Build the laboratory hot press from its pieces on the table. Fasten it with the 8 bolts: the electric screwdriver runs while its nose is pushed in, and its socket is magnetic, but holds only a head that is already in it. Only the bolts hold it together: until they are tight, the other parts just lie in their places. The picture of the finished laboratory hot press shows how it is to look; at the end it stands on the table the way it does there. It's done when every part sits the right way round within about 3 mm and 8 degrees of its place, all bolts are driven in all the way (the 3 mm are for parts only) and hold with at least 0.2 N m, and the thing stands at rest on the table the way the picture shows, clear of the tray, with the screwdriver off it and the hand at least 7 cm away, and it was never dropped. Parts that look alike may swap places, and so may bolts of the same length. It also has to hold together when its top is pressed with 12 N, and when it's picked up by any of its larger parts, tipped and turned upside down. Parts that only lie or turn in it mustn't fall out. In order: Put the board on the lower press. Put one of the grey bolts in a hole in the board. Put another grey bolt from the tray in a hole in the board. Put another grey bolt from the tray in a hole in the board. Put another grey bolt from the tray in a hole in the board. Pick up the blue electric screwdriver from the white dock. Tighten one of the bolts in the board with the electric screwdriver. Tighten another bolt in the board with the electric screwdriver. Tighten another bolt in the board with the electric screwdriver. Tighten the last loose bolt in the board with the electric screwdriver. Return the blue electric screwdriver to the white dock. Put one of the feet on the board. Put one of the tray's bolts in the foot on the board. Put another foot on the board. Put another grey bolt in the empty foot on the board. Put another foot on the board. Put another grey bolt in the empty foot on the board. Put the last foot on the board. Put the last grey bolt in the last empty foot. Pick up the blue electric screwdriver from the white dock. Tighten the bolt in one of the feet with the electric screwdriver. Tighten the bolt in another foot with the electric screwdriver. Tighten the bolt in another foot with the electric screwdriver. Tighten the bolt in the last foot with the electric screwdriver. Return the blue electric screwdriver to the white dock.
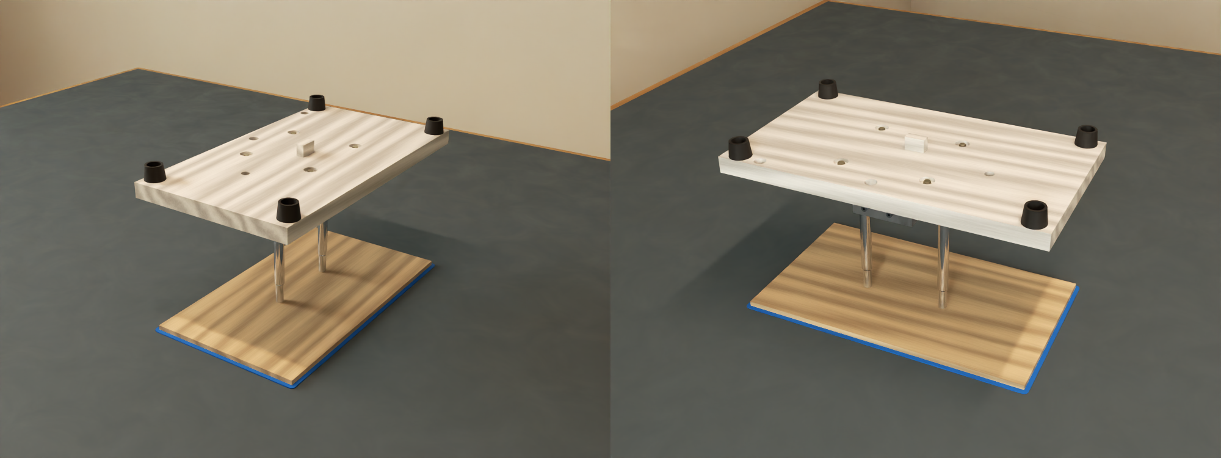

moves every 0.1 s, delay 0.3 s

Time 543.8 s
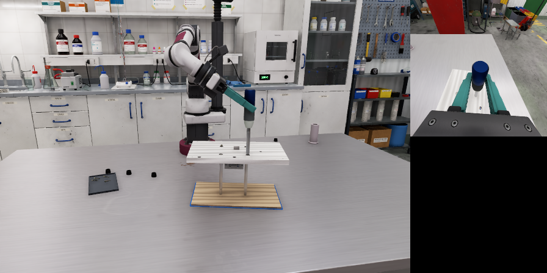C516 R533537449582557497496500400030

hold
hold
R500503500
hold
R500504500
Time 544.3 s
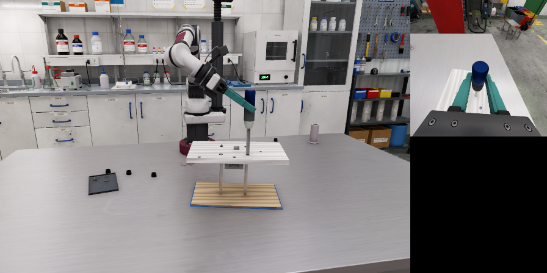C516 R533538449582558497496501400030

hold
hold
hold
hold
hold
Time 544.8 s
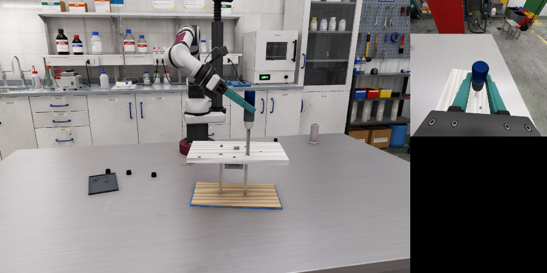C516 R533538449582557497496500400030

hold
R500504500
hold
hold
hold
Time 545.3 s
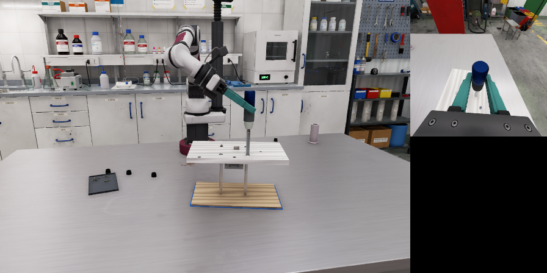C516 R533538449582557497496500400030

hold
R501503500
hold
hold
R500504500
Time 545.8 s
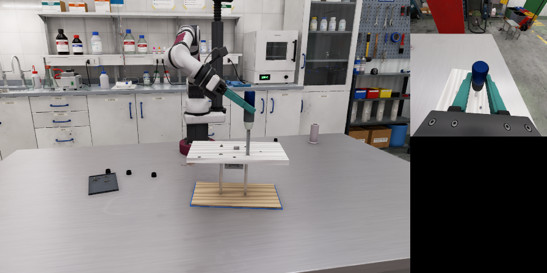C516 R533538449582557497496500400030

hold
hold
hold
hold
hold
